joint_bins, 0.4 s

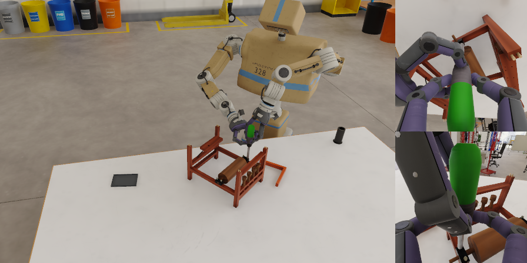R joints 64 9 -74 71 -12 -8 151, 575 109 185, 53 81 -24, 83 -55 0, 24, tips 0 -19 128, 0 21 129. L joints 119 5 -127 66 -46 27 38, 571 98 206, 30 -23 -93, 56 83 -3, 23, tips 0 21 145, 0 -19 145. Torso joints 447. Base. Camera 1643 503 1006, -70 -44 -56, -54 84 1

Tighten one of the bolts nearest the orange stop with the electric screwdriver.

128 128 128 128 128 128 128 19 128 128 128 128 128 128 128 128 128 128 128 128 128 16 128 128 128 128 128 128 128 128 128 128
